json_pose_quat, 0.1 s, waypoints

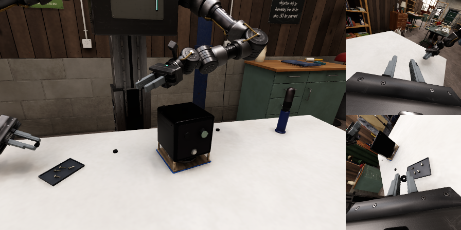R 331 -419 100, 36 87 -35, 65 -50 -57, 17. L 432 -76 284, 34 -90 -28, -93 -36 0, 34. Base. Camera 1010 -241 447, -83 38 -40, 41 91 2
{"right": {"position": [0.331, -0.419, 0.100], "rotation": [0.452, -0.794, -0.213, -0.345], "gripper": 0.017}, "left": {"position": [0.432, -0.076, 0.284], "rotation": [0.340, 0.658, -0.453, 0.496], "gripper": 0.034}, "base": [0.000, 0.000, 0.000]}

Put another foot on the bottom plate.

{"right": {"position": [0.364, -0.333, 0.148], "rotation": [0.609, -0.730, 0.011, -0.309], "gripper": 0.000}, "left": {"position": [0.432, -0.079, 0.283], "rotation": [0.342, 0.656, -0.451, 0.500]}, "base": [0.000, 0.000, 0.001]}
